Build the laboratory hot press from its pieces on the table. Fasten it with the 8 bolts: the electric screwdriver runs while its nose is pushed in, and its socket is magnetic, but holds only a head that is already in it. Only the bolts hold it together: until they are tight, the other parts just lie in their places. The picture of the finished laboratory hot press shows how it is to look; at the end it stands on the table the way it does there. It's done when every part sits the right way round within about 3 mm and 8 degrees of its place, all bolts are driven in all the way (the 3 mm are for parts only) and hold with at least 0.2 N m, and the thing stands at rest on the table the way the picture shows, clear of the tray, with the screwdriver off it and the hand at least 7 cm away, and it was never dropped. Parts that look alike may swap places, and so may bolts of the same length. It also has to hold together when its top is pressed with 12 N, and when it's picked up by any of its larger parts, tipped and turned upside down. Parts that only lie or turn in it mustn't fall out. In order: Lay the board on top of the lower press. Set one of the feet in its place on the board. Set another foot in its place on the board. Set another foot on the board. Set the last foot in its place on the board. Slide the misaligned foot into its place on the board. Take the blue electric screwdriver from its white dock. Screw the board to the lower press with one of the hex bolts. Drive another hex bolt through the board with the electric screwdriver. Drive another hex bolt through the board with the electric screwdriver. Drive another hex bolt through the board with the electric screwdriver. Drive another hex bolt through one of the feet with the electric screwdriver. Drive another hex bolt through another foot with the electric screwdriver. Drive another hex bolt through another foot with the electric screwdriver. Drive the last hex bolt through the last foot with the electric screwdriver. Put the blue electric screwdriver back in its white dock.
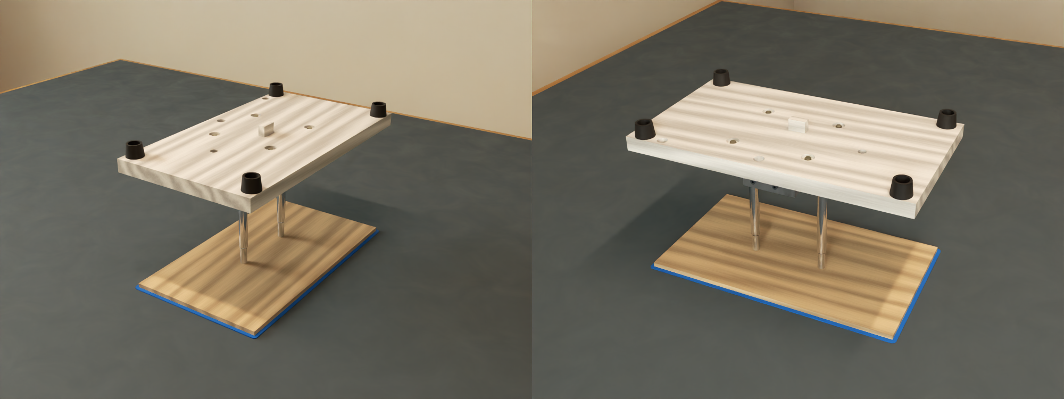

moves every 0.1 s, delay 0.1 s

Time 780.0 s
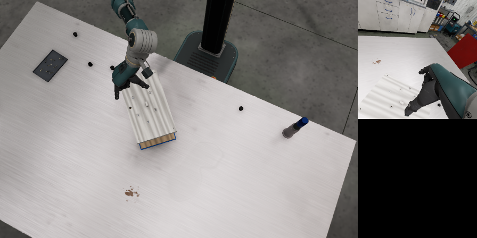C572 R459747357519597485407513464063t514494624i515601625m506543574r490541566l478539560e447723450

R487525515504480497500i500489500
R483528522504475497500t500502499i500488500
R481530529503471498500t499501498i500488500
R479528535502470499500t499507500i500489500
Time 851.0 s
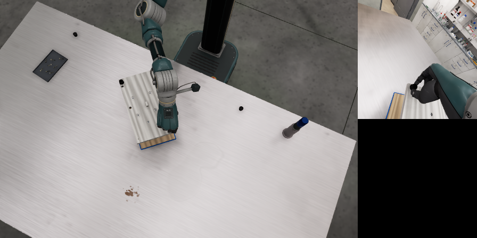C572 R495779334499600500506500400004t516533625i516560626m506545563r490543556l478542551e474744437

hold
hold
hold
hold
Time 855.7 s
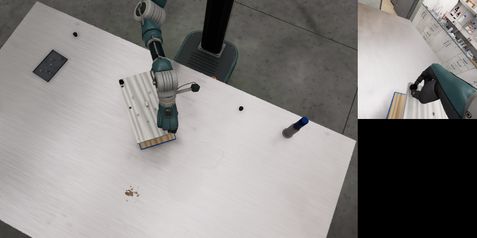C572 R495782334499600499506499400005t515533625i516560625m506545563r490543556l478542551e473747439

Rt501509497
hold
hold
hold
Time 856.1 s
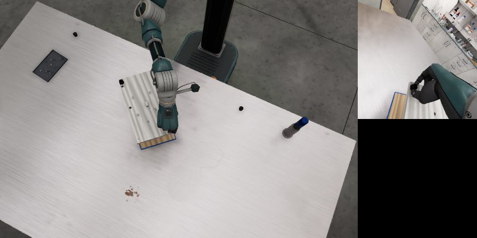C572 R495782334499600498506498400004t515533624i515560625m506545563r490543556l478542551e473747439

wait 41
R501500500499500500500
R501500500498500501500
R502501500
hold
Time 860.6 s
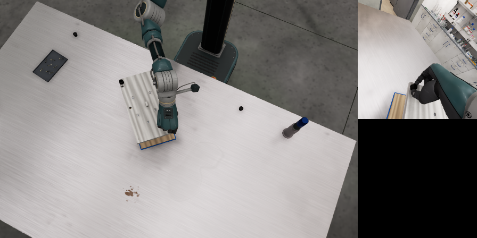C572 R495783334499600497506497400004t515533624i515560625m506545563r490543556l478542551e473748439

Rt501505499i501495499
R501500501t500501500i500499500
Rt500499500i500501500
Rt500498500i500501500
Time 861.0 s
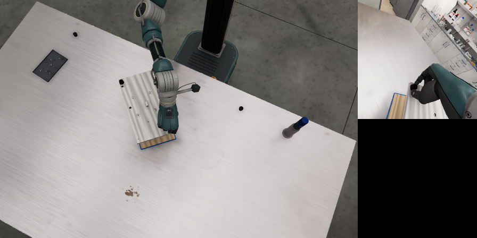C572 R495783334499600497506497400006t515532625i515561626m506545563r490543556l478542551e473748439

Rt500498500i500502500
Rt500497500i500503500
Rt500495500i499505500m500500502r500499502l500499501
Rm500499506r500500504l500498505
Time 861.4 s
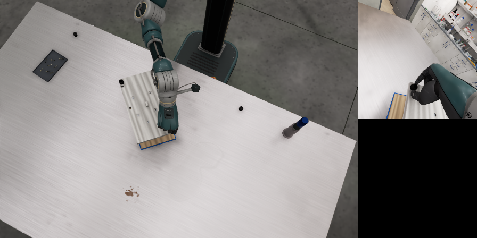C572 R495783334499600497506497400011t515529625i515565626m506545563r490543556l478542551e473748439

Rm500499504r500499504l500498504
Rt500499500m500499507r500498506l501498506
Rm500501504r500498505
Rr500499504l501500504
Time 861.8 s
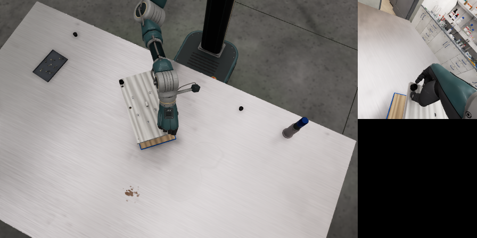C572 R495783334499600497506497400014t515526624i515568626m507544570r490541563l479539557e473748439

Rm500500502l500500502
Rm500500502r500500502
Rl500500501
Rm500500502
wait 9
R501497501t500497500i500503500
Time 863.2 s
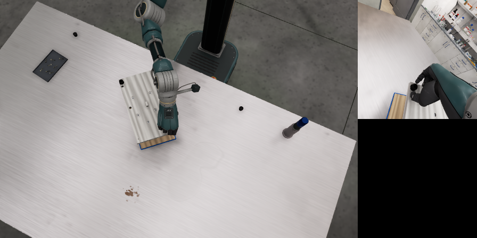C572 R495783334499600497506497400015t515526624i515568626m507544574r490541566l479539560e473748439

R501492501t500495500i500505500e497494498
R501486501
R501481502
R502480502m500499500
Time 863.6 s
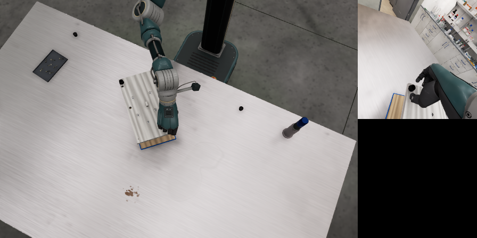C572 R495778334499600497506497400022t515522625i515572626m507544574r490541566l479539560e471745438

R502483502i500500499
R502488501
R501494501
hold
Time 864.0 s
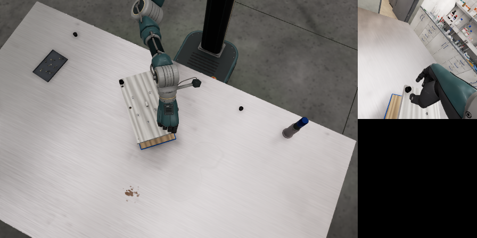C572 R496773334499600497506497400021t515521624i515572625m507543574r490541566l479539560e471743438

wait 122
R500499501
R494496502500502499500
R486493505501504498500
R477494509502506498500
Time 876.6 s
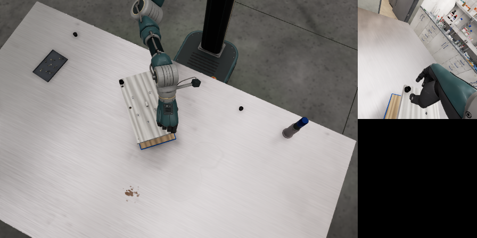C572 R494772335500600497504497400021t515521624i515572625m507543574r490541566l479539560e469743439

R469497512502508498500
R462499517503511497500
R457500520503512497500
R456500524503512497500
